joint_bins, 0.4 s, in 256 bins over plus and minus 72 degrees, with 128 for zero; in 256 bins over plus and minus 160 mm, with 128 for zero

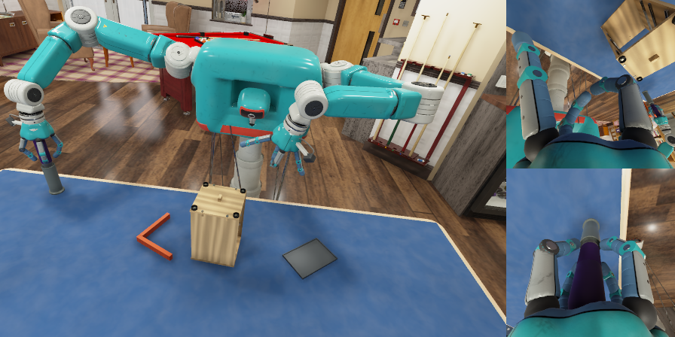R joints 45 107 -80 90 110 -54 -138, 303 -660 146, 2 -1 -100, -60 80 -2, 41, tips 0 -29 123, 27 0 123, 0 26 122, -27 0 124. L joints 87 51 -72 113 -71 74 74, 365 81 282, -16 -28 -95, 99 -10 -14, 4, tips 0 9 111, 90 0 114, 0 -9 111, -97 0 108. Torso joints 477. Base. Camera 1038 39 695, -83 -1 -55, -9 99 11

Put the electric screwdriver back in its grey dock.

128 128 128 128 128 128 128 134 128 126 129 131 128 129 128 131 129 125 128 129 128 128 128 128 128 128 128 8 128 128 128 128 128 128 128 128 128 128 128 128 128 128 128 128
